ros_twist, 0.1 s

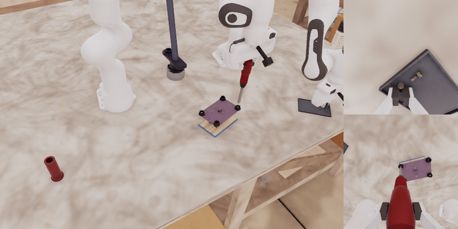R 434 74 1066, 0 0 -100, 0 -100 0, 37. L 572 508 777, 0 0 -100, 2 -100 0, 6. Camera 1107 -635 1705, -63 34 -70, 48 88 0

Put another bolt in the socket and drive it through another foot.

right_twist: {linear: {x: 0.000, y: -0.001, z: 0.000}, angular: {x: 0.00, y: 0.00, z: 0.00}}
right_gripper: {position: 0.027}
left_twist: {linear: {x: 0.001, y: -0.001, z: 0.000}, angular: {x: 0.00, y: 0.00, z: 0.00}}
left_gripper: {position: 0.008}
